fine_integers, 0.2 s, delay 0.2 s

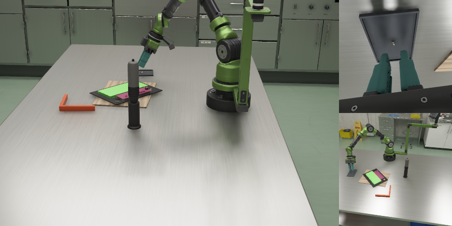R 371 -359 49, 44 10 -89, -20 98 1, 18. Camera 156 1829 712, 4 -92 -38, -100 -4 1
37150,-35943,4902,-2729,26577,728,1813

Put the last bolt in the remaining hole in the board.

36532,-36077,3826,-2293,22828,1187,1313
